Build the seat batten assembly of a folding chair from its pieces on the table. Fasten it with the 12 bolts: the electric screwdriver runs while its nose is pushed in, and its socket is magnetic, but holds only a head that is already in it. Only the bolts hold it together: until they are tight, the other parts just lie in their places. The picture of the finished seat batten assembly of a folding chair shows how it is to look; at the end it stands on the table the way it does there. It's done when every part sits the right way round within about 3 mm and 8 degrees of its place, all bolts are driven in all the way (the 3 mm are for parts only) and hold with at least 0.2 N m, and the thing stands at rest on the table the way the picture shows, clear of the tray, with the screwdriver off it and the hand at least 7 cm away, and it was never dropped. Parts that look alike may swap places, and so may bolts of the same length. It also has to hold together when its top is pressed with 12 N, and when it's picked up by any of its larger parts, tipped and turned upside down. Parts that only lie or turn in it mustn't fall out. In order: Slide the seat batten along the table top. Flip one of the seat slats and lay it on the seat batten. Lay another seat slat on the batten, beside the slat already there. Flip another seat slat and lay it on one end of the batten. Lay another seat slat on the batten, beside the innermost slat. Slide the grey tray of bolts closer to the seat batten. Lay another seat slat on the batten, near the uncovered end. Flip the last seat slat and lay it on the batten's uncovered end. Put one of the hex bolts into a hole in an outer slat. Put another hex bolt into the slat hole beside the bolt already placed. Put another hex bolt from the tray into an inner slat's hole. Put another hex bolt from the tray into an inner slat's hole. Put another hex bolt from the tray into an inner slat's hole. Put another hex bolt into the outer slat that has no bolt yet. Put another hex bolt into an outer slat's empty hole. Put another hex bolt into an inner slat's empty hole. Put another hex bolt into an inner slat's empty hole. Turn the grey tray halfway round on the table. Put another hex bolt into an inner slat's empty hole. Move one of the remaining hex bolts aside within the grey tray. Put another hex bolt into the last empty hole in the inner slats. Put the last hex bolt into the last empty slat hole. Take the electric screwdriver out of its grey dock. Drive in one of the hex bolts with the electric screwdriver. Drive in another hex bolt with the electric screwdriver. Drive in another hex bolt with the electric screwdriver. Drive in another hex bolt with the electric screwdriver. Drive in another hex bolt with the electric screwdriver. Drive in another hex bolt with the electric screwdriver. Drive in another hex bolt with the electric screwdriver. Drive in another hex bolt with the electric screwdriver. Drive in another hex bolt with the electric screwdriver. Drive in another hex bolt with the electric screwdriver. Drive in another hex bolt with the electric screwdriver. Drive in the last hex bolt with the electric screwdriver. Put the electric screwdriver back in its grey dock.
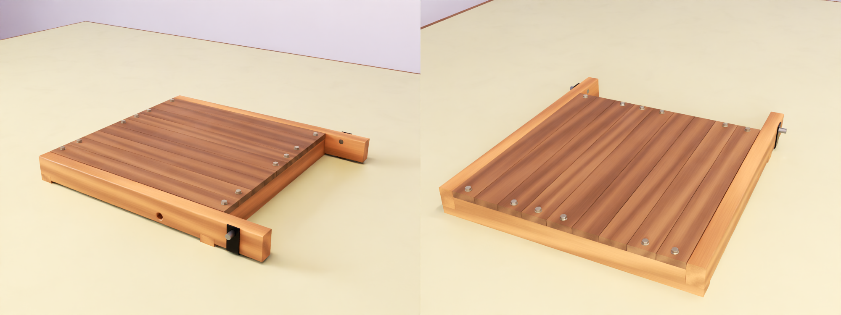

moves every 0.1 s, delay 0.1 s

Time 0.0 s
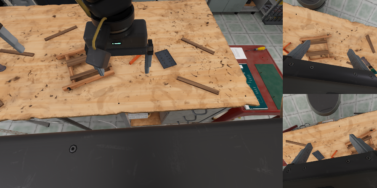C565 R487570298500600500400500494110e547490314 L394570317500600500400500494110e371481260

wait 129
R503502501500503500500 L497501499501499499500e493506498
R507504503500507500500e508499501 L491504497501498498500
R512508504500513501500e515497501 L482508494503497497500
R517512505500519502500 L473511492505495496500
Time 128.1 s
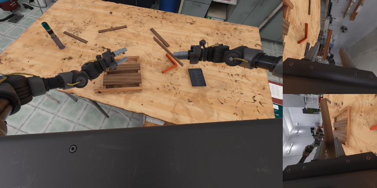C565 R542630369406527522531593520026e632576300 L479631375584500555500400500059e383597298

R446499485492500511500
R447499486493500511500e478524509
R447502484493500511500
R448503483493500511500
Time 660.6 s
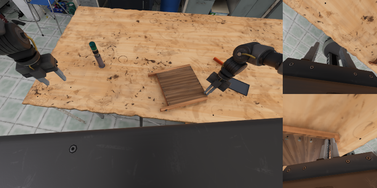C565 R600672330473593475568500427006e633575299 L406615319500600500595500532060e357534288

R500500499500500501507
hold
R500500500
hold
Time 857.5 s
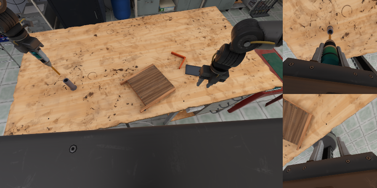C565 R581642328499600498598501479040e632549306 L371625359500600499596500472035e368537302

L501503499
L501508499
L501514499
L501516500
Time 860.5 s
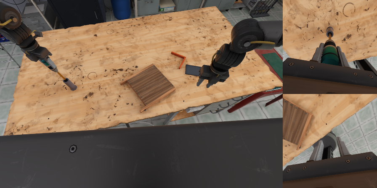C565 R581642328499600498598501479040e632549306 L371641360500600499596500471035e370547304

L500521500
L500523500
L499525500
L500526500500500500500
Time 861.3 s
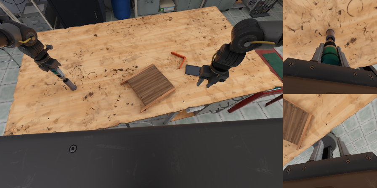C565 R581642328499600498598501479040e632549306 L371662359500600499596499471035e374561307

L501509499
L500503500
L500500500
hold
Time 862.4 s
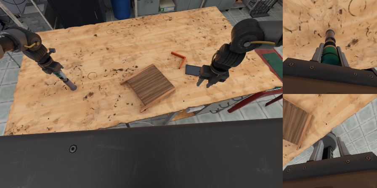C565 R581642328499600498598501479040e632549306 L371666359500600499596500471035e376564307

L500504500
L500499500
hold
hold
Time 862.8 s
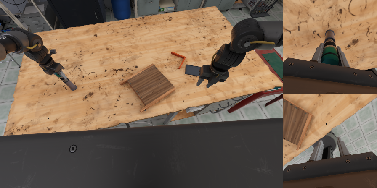C565 R580642328499600498598501479040e632549306 L371667359500600499596500471035e376564308

hold
hold
hold
L500499500500500500530
hold
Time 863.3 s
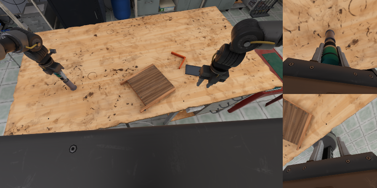C565 R581642328499600498598501479040e632549306 L371667359500600499596499471039e376564308

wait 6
L500500500
hold
hold
L500497500
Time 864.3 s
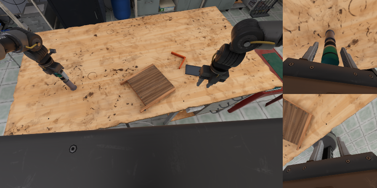C565 R581642328499600498598501479040e632549306 L371667359500600499596499471065e376564308

L500491500
L500481500
L501470499
L501458499
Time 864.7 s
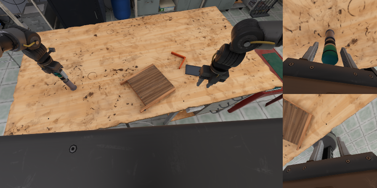C565 R581642328499600498598501479040e632549306 L371663359500600499596499471065e375561307

L501450500
L499448501
L499451501
L498460500
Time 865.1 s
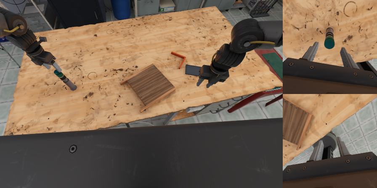C565 R581642328499600498598501479040e632549306 L372644360500600499596500471065e370549304

L500470500
L500481499
hold
L500499499
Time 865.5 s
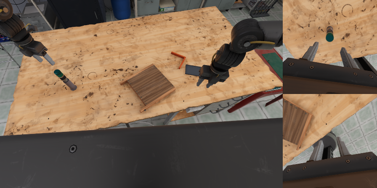C565 R581642328499600498598501479040e632549306 L371630359500600499596499471065e368541302

hold
hold
hold
hold
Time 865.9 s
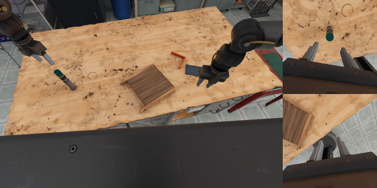C565 R581642328499600498598501479040e632549306 L371630359500600499596499471065e368541302

hold
hold
hold
hold
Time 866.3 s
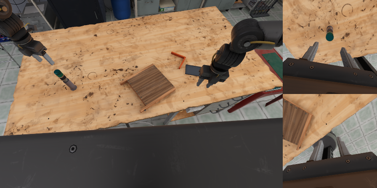C565 R581642328499600498598501479040e632549306 L371630359500600499596499471065e368541303

done
